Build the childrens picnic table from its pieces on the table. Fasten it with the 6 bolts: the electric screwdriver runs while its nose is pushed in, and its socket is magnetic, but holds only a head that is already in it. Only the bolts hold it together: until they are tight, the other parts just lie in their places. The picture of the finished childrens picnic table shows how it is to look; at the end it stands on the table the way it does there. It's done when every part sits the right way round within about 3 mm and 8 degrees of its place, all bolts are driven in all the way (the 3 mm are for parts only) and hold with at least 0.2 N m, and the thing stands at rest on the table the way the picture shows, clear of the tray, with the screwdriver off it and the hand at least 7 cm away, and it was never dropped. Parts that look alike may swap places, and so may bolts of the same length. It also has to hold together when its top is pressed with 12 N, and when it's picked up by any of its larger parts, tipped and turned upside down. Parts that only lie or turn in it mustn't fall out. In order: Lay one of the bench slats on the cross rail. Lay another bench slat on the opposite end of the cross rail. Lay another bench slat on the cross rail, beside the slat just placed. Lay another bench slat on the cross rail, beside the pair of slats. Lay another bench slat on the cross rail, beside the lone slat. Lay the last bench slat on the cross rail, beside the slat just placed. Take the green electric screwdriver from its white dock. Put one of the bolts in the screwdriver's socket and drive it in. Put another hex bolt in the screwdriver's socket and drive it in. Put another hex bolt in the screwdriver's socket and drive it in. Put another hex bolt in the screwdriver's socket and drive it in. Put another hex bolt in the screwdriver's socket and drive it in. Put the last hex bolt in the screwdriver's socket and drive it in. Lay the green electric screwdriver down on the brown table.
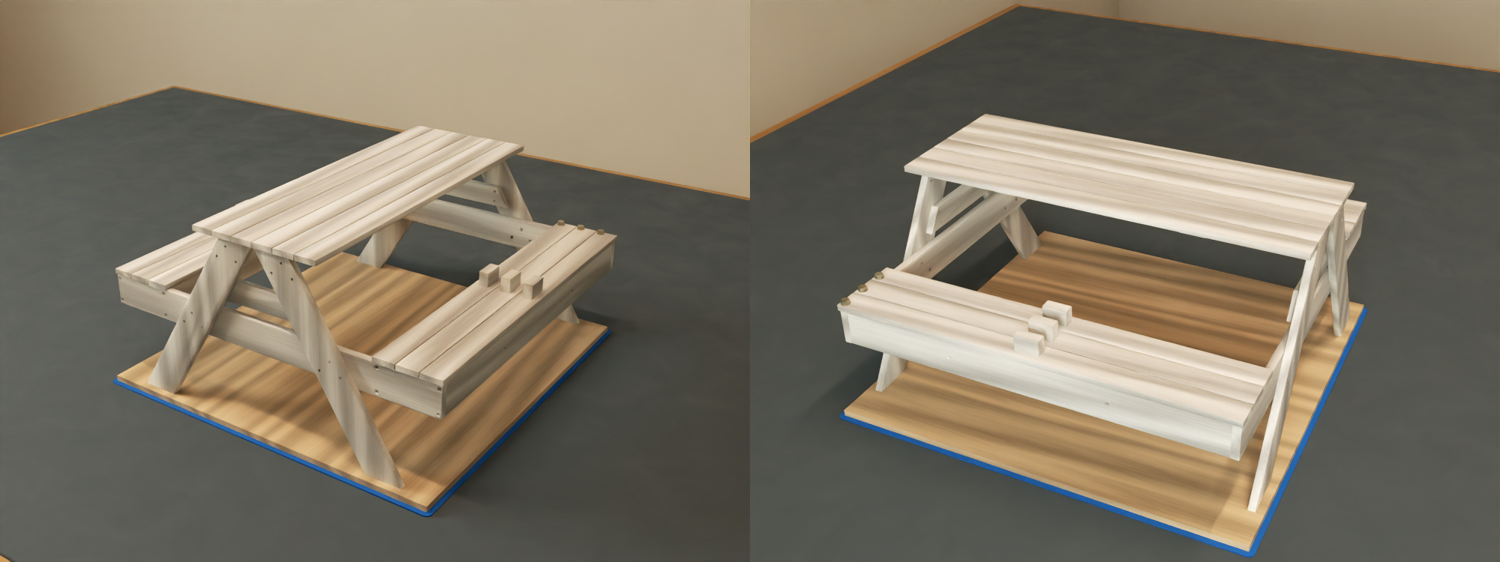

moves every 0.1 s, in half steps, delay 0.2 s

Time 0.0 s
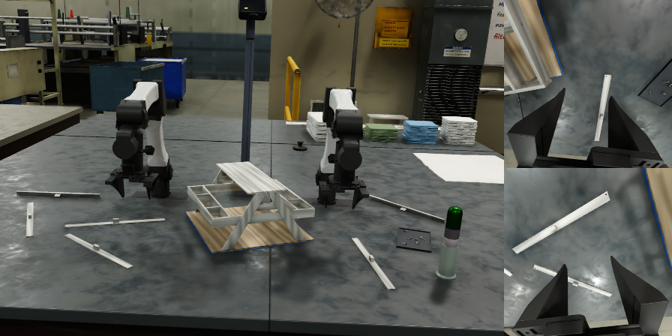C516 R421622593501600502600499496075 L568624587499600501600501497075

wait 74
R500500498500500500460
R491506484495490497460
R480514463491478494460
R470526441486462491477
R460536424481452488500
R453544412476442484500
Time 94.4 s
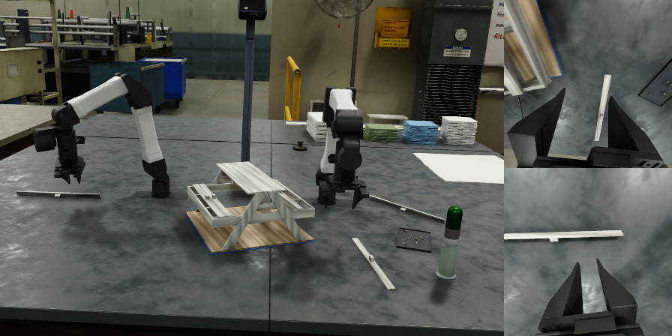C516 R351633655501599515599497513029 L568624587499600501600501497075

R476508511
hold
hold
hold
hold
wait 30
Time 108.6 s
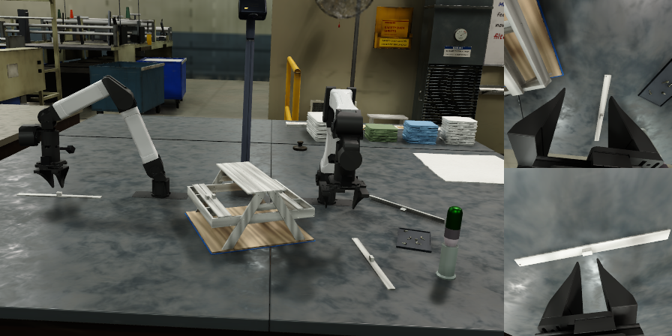C516 R335639663502600492600498497030 L568624587499600501600501497075

hold
R496506499
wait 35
R496510503502500500500
R499520506
R500530508
R504536509504498497500
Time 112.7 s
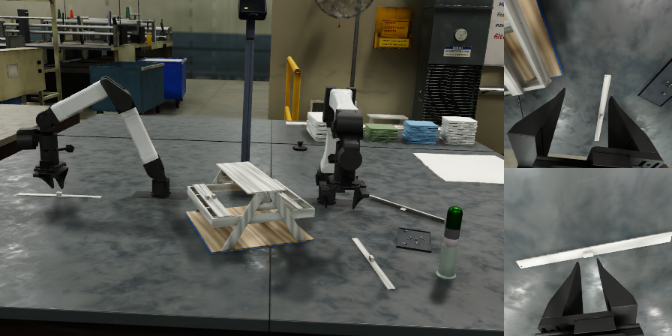C516 R335640664501600497600499496030 L568624587499600501600501497075

R504536511503498495500
R504534511
R502528510
R502520508502498498500
R501514506
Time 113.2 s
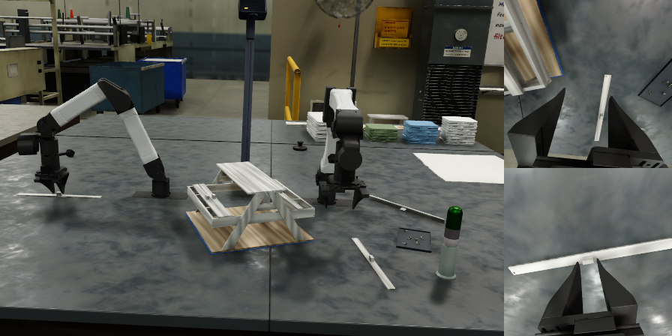C516 R335645665501600497600498496030 L568624587499600501600501497075

hold
R501512506502500498495
hold
R501512504502500498495
hold
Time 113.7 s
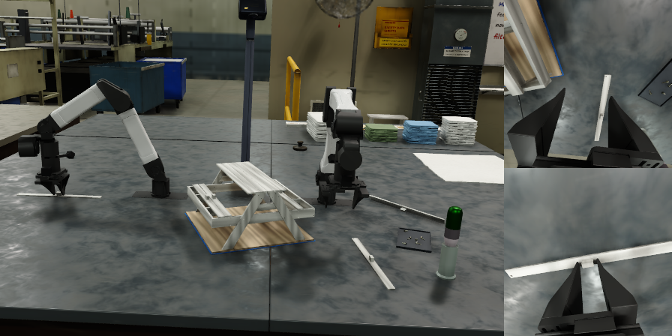C516 R335646665502600497600498497025 L568624587499600501600501497075

R501512504502500498495
hold
R501510504502500498495
hold
R501510504502500498495
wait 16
R504500499502502500500
R511482492502504500500
R526464478504512499500
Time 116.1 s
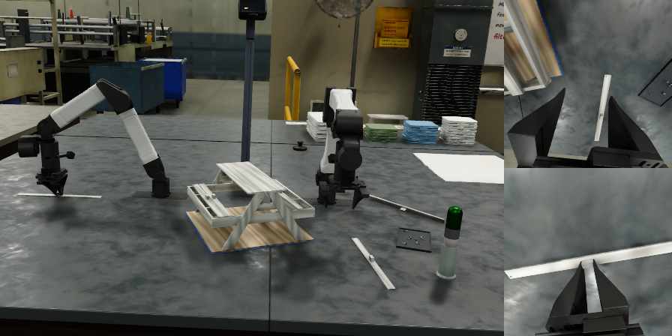C516 R335646664502600498600498497017 L568624587499600501600501497075

R548450457508518498500
R566444442508524500500
R577446437509528502500
R590456441511530502500
R604468448512530500500
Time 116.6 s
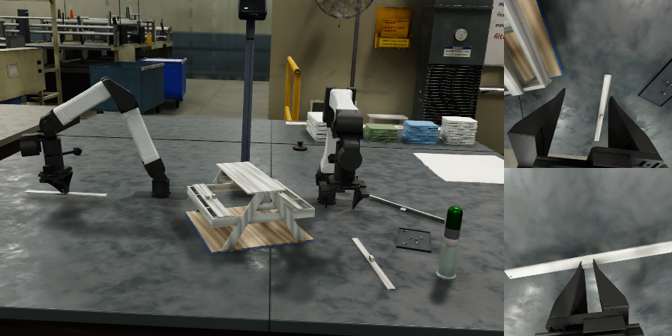C516 R349638652505600502598496479017 L568624587499600501600501497075

R611476455512528498500
R612478459512526498500
R614482458511524496500
R615484462509524496500
R617484464509524496500
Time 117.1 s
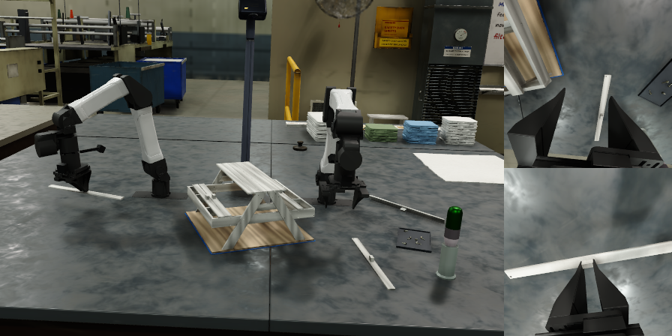C516 R372634640508599508591496459017 L568624587499600501600501497075

R619482463509524496500
R616478460508522498500
R610472457504522499500
R607470456504522499500
R603470454506522499500
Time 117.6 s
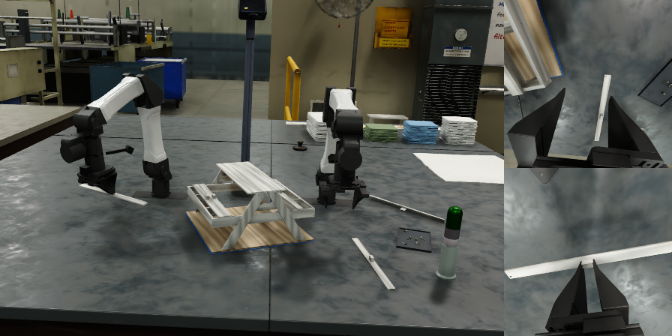C516 R398631629511599512582498443017 L568624587499600501600501497075

R599466447506522501500
R599466443502522502500
R601470443503522504500
R601474445503522504500
R602474442501524504500
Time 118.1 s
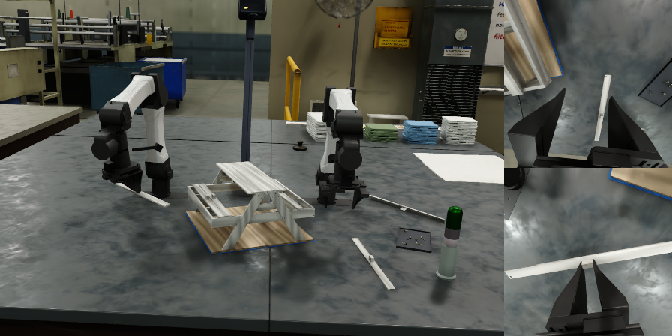C516 R424623614511599512569501428017 L568624587499600501600501497075

R601474443499526504500
R601478445497526505500
R603482446497528507500
R601488455497528507500
R596492462497526507500
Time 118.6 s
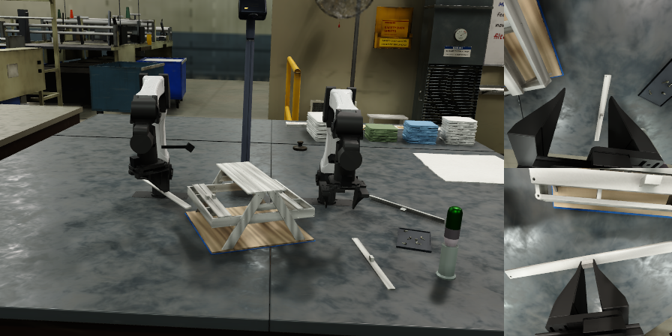C516 R445618602508599507554501416017 L568624587499600501600501497075

R584498473497524507500
R575504476497522507500
R557514488499518506500
R535524501504512507500
R519524504503508505500
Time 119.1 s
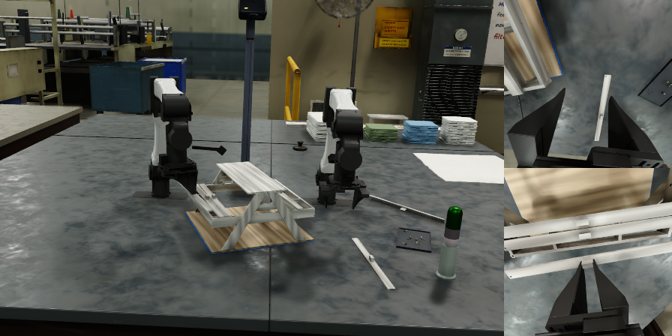C516 R464618595505600503537501407017 L568624587499600501600501497075

R507520503
R500516502503502504500
hold
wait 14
R500510502498502502500
hold
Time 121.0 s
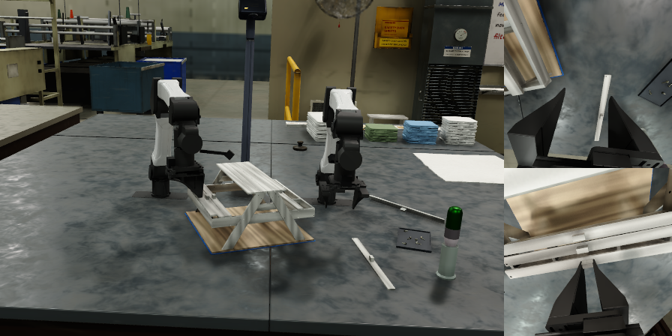C516 R467620596504600504534502406017 L568624587499600501600501497075

R503504504496500503500
R502494500494500501500
R502494500
hold
hold
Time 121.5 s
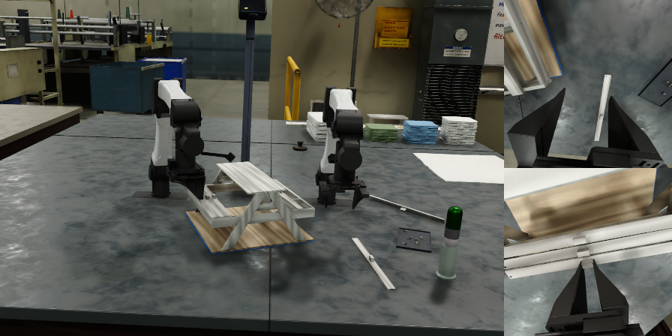C516 R467622596504600504534502406017 L568624587499600501600501497075

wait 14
R500492500
R500494502496502499500
hold
hold
hold
R502492498
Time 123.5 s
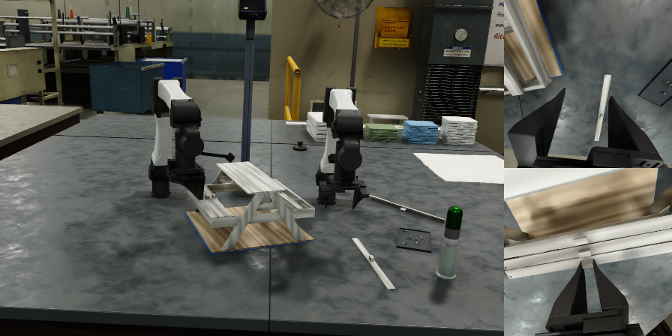C516 R467622596504600504534502406017 L568624587499600501600501497075

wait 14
R502494498
R502498498498500500500
R500502500500500500500
R500504500
R502506500502500500514
R502504502500500500506
R502504502
R500502500
hold
hold
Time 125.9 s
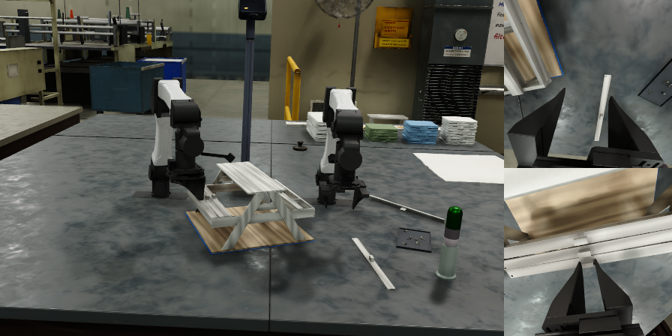C516 R467622596504600504534502406023 L568624587499600501600501497075

R500498500
R500492500496500499500
R502484502493500497500
R500478500493500497500
R500476500493500497500
R500474502491500498500
R502470502491500496500
R500468502491500496500
R500472502491500496500
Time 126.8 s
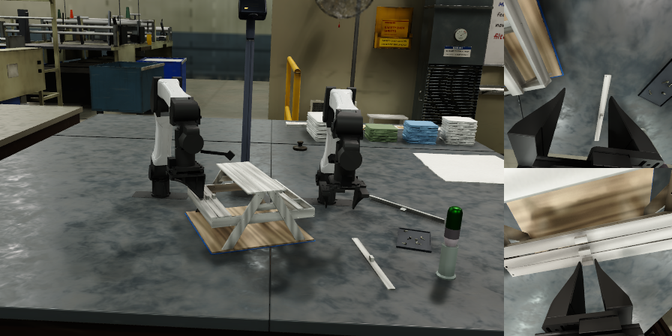C516 R467619596505600501534499406023 L568624587499600501600501497075

R500474502
R501478504493500497500
hold
R500486502
hold
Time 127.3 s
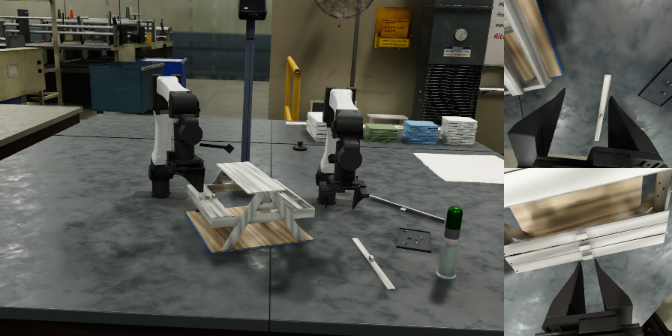C516 R467616597506600497534495406023 L568624587499600501600501497075

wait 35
R498488500 L500500500500500500460
R491476498494496499500 L502494491498500500460
R481462498489488498500 L509488482496498501460
R452460506490480500500 L513494465494498499473
R420470518491472504500 L521508453492496500500
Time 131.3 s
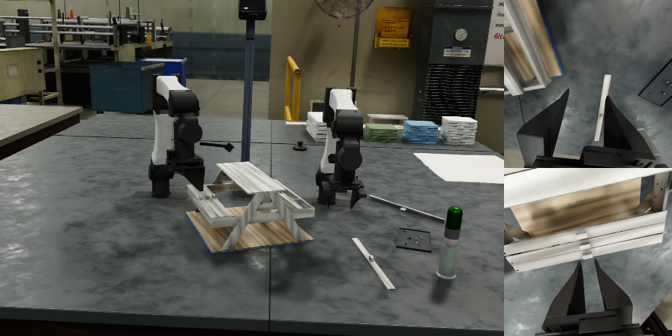C516 R466614597506600495537493407023 L569622586499600500600501497033

R401484533491466508500 L524524448494496499500
R392500549494462509500 L529534443494494499500
R392512553496460509500 L534540438494494499500
R390516551494460509500 L538542435494494499500
R390514551492460510500 L539538433492496500500
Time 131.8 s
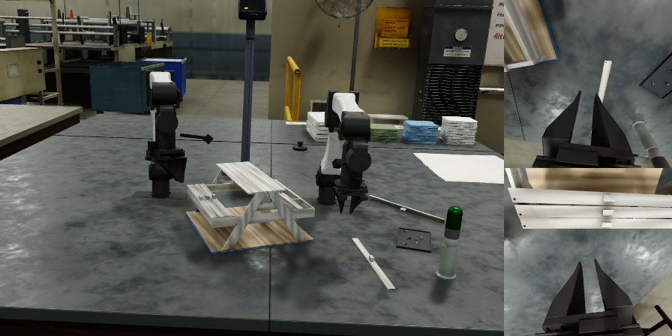C516 R444612604504600492561491421023 L574627575499600494600501502024

R390510549488460511500 L535532434492496500500
R391502547486460511500 L533528434490494500500
R392498543484462511500 L530530439490494500500
R397496537484464511500 L530530447492494502500
R410498531484468511500 L528528456492496502500
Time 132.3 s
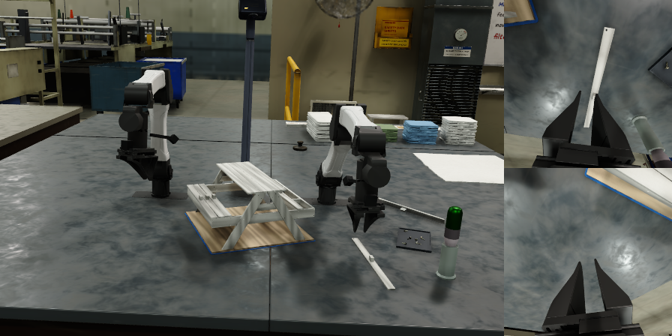C516 R420614615500599485582492444023 L581633561500599488600501506024

R426500527487472509500 L521528465492496502500
R438504527489474508500 L517528472
R452506524493478506500 L511528475496498501500
R465506519495484503500 L509528482
R480504510 L504522491
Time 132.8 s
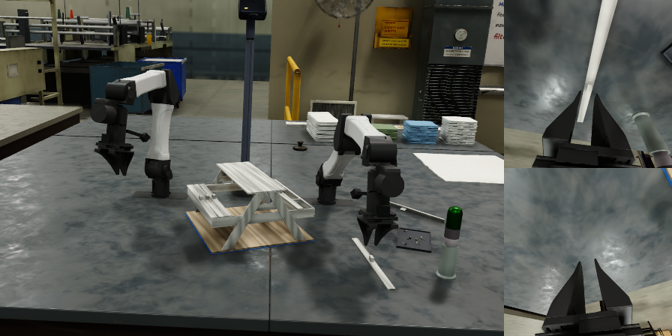C516 R401614622496597476594495466023 L586638553500599483599501510024

R493502504496496501500
R498500500
hold
hold
hold
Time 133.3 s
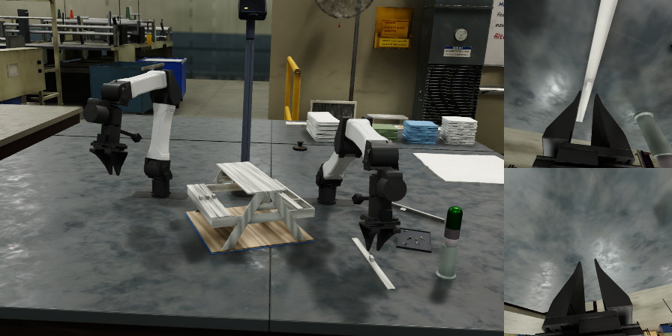C516 R397615624496597476595496470023 L586640551501598481599501510024

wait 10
L500518502503500504495
L501520504503498504500
L499524506502498502497
L499524504500498502500
L498520502
L497516496498496502500
L501512494498496502495
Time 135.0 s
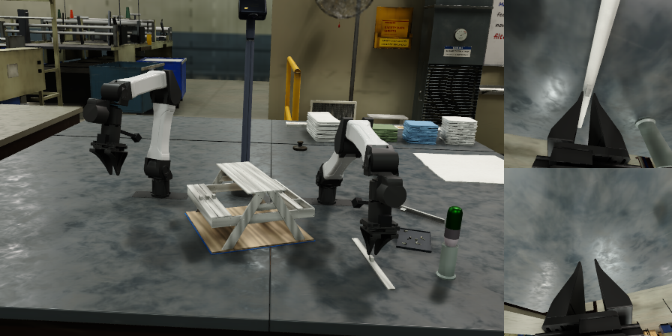C516 R397615624496597476595496470023 L586644553500599483599502511016

L499506494
L499506494498498500497
hold
L501506496498498502497
hold
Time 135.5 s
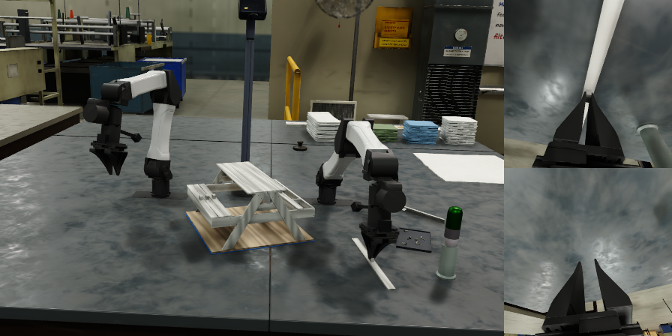C516 R397615624496597476595496470023 L586646553500599483599502511007

hold
L499506496
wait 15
L496494493
L493478487
L481454496500496502500
L462442514505494503500
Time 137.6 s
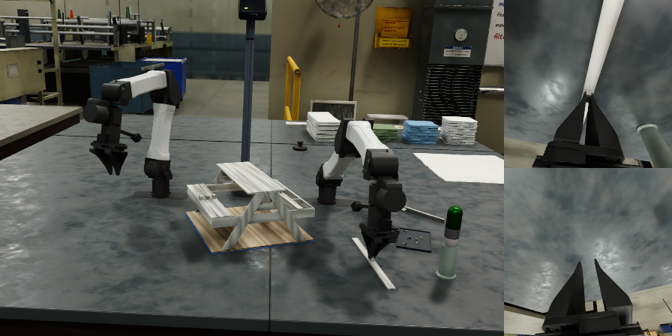C516 R397615624496597476595496470023 L586644552500599483599502511007

L444440544513494503500
L434438565519494502500
L434428575516492499500
L439424580512490498500
L446428585507490496500
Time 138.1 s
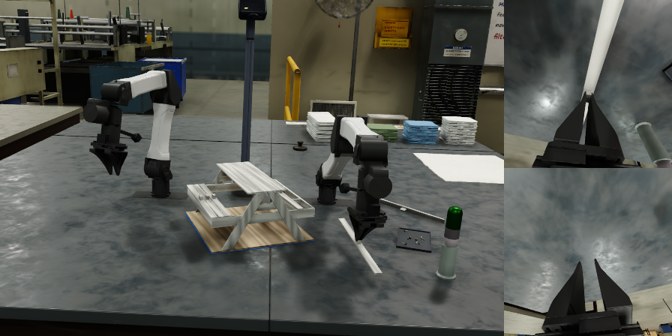C516 R397615624496597476595496470023 L574633562499600495599502516007

L447436589507490494500
L447444589503488493500
L446448583496488493500
L442448583491486494500
L437450580487486495500
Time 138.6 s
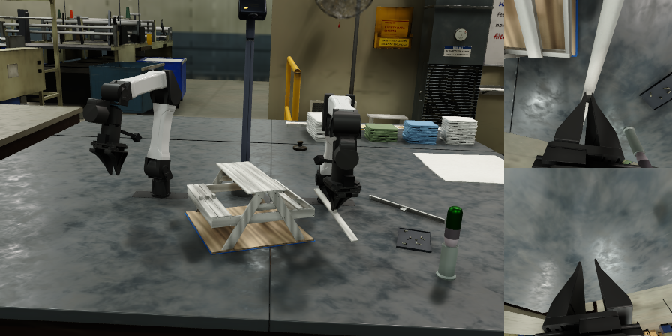C516 R397615624496597476595496470023 L559618584502600498597498525007

L435458581485488497500
L433468579483490497500
L436480578484490499500
L436490578486490501500
L446502576488492502500
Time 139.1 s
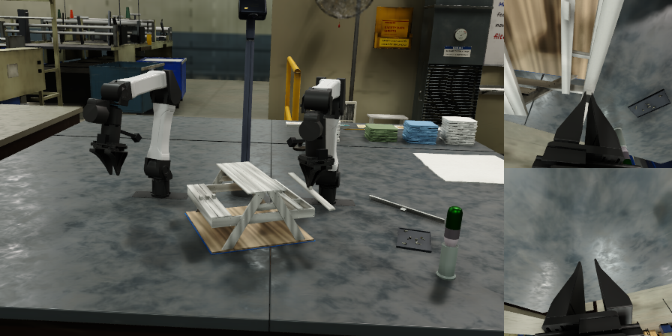C516 R397615624496597476595496470023 L543611601504599489594500533007

L456514572
L468522562
L476526550496498501500
L484528534
L492526520
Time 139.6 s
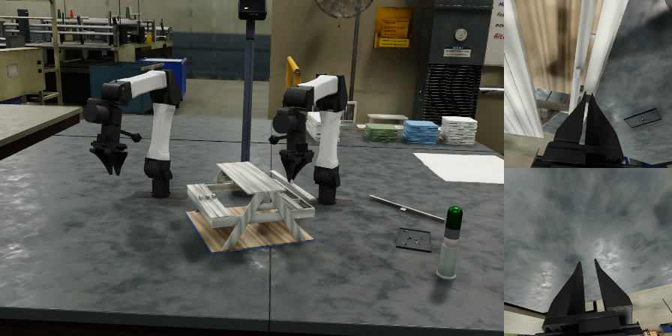C516 R397615624496597476595496470023 L533614618503599485593503536007

L498518509
L500508502
hold
hold
hold
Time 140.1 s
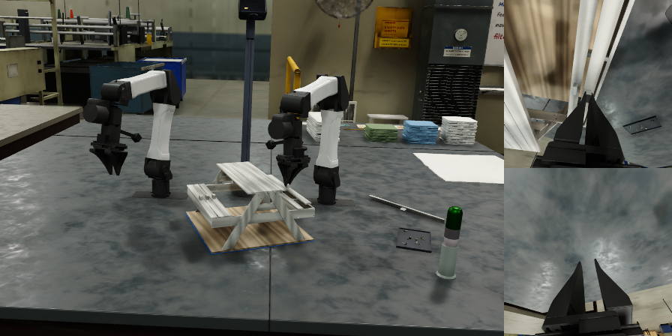C516 R397615624496597476595496470023 L532618621503599485593503536007

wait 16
L502504498
L502510498498500498500
L499512496
L499514496
L497518496500502498500
L498520498502502498500
hold
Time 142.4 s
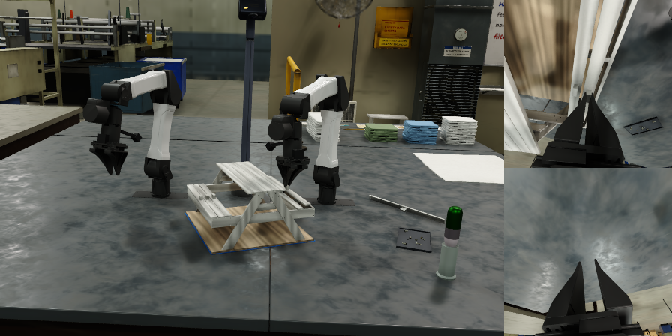C516 R397615624496597476595496470023 L532620621502599485593503536007

L500512500
hold
hold
hold
hold
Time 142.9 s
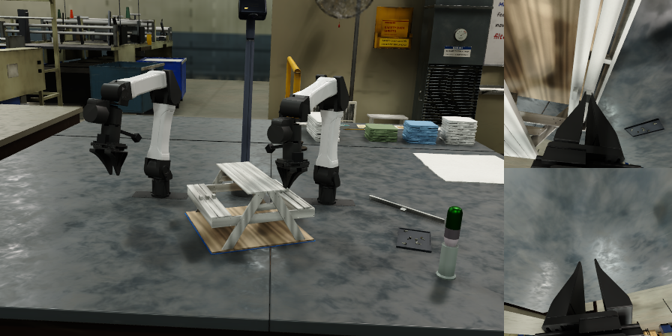C516 R397615624496597476595496470023 L532622621503599485593503536007

hold
hold
hold
hold
hold
hold
hold
hold
hold
hold
hold
hold
hold
hold
L498506498
L497502496
L495498495498502500500
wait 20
L497496495
L497494496498500500500
hold
L495494495496502503500
L495496495
hold
hold
hold
hold
hold
hold
hold
hold
hold
hold
hold
hold
hold
hold
hold
hold
hold
hold
hold
L497496495496500503504
L497496496498500500500
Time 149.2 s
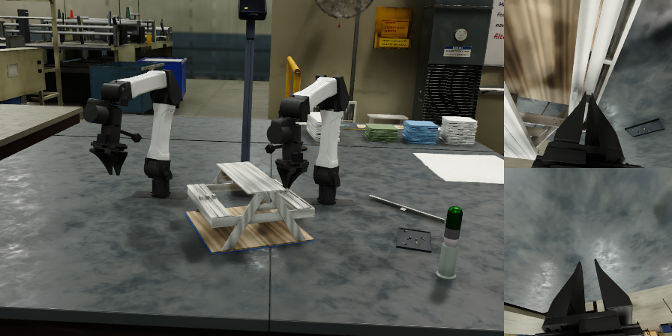C516 R397615625496597476595496470023 L531622621502599485594503535007

L498498498
L500498498500500500500
hold
L498498500
hold
L500494498498500500500
L500490498496500503500
L500486498495500503500
L498482500493500506500
L500478500491500506500
L500476500491500506500
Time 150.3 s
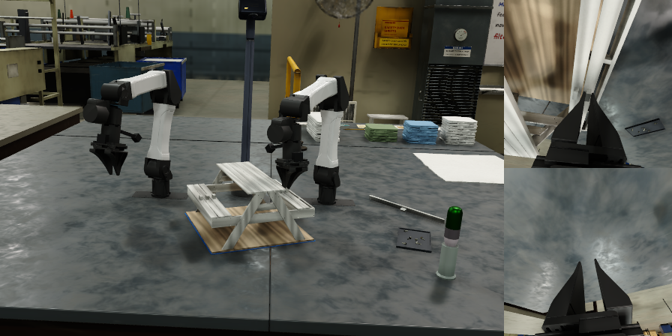C516 R397615625496597476595496470023 L531620621501599483593505535011

L502476500491500506500
L500478502491500506500
L500478502491500506500
L500482502
L500488502496500503500
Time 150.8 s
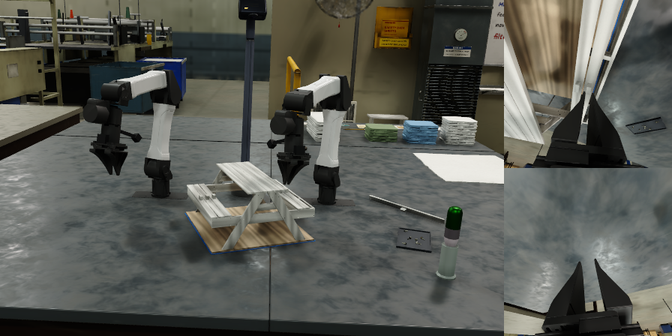C516 R397615625496597476595496470023 L532616621497598478593511535011

hold
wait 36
L504492501498498502519
L516484499498492502500
L536478499502486502500
L561484500506476501500
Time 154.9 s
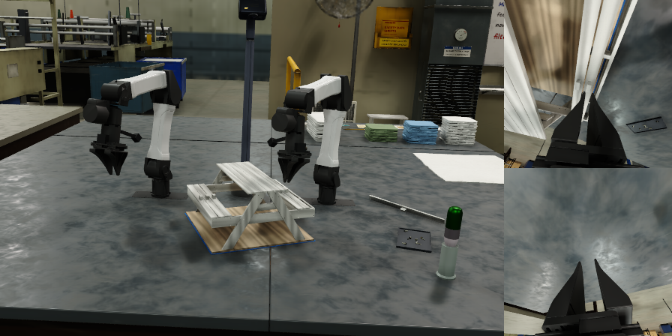C516 R397615625496597476595496470023 L532615621496597477593512536026

L580494502508468500500
L593506507508462500500
L604518519510460500500
L604524530512460500500
L603524536512460500500
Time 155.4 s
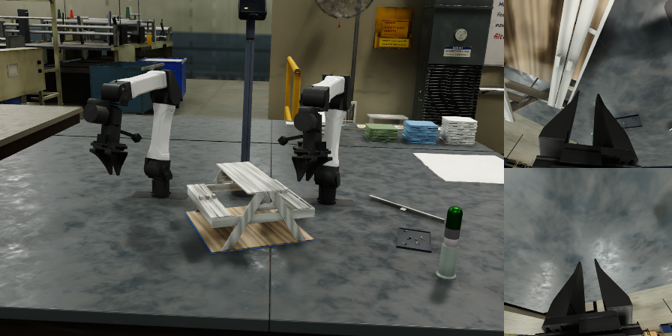C516 R397615625496597476595496470023 L550614619503598481581509558030

L601524534510460498500
L600524530508462498500
L602522528507462496500
L606518521505460497500
L611512512503460495500
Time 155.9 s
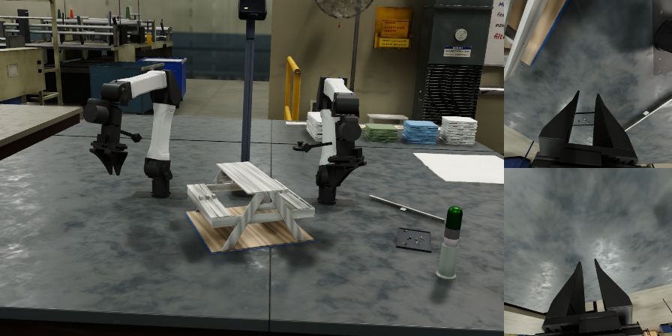C516 R397615625496597476595496470023 L578620625511599491553502585030

L614508507503460493500
L611506504501460494500
L613502503498460492500
L614506509498460492500
L613510516499462494500
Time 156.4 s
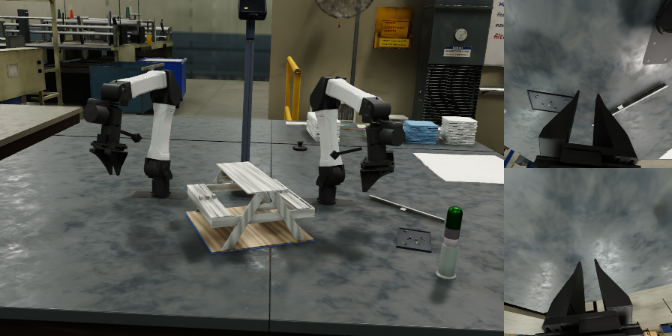C516 R397615625496597476595496470023 L601623627515599497524499597030

L602512520499462494500
L590512518499466494500
L573512520497470496500
L561512518497474496500
L546514515498480498500
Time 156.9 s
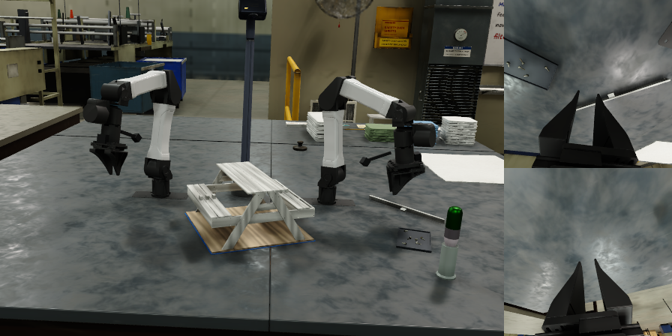C516 R397615625496597476595496470023 L624625631518598501493500600030

L535514509498486498500
hold
hold
L509502496
hold
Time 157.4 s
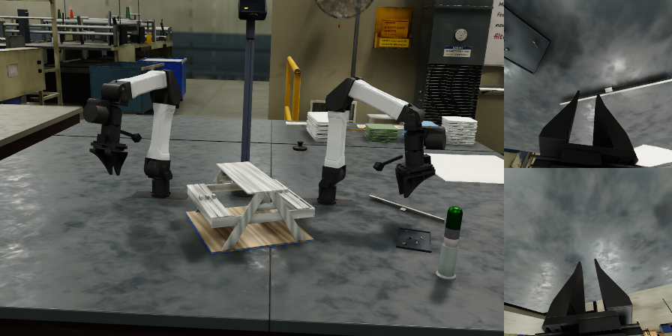C516 R397615625496597476595496470023 L631628635518598503482500598030

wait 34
L507502496500500498500
L506504501504512499500
L507506507508526500500
L508508511513542502500
L510508510517554503500
L512510510519564502500
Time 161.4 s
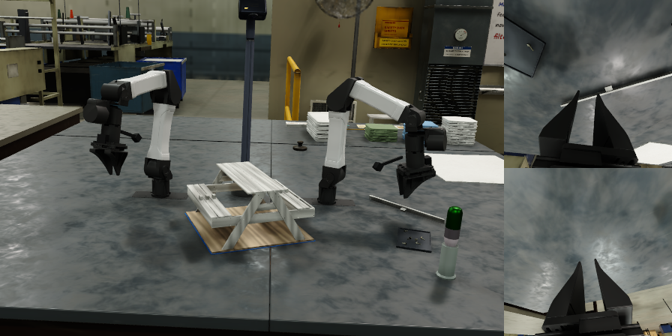C516 R397615625496597476595496470023 L631630636517598505497495600030

L513512512521568504500
L509514514522570506500
L507518515524570507500
L507520515524572507500
L506520517522570508500
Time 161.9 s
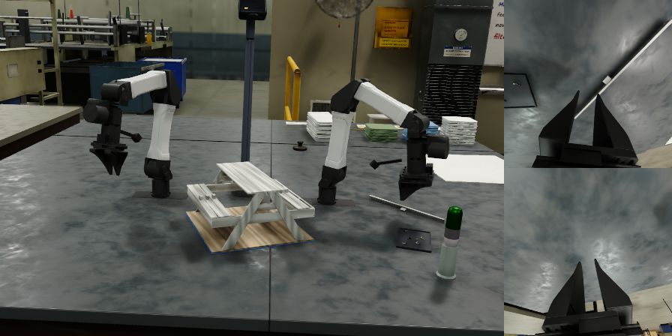C516 R397615625496597476595496470023 L632632640517598512551481584030

L504518520522570508500
L504514522522570506500
L504508520522570506500
L506504519521570504500
L509500516521570504500
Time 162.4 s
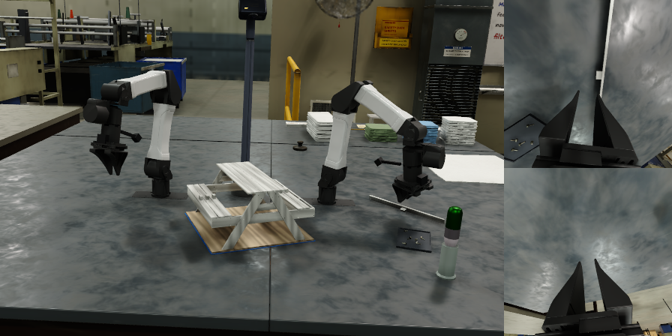C516 R397615625496597476595496470023 L633636644519596518589475538030

L509502516521570504500
L509502514522570506500
L509504514522568506500
L509506513524568505500
L509508513524566505500
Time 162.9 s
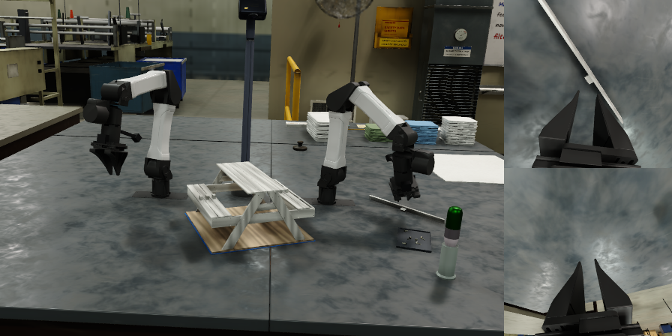C516 R397615625496597476595496470023 L635637648525594523594481473030

L506508509522562506500
L506506509519554504500
L503506505517546505500
L503508505515536503500
L505508505511528502500
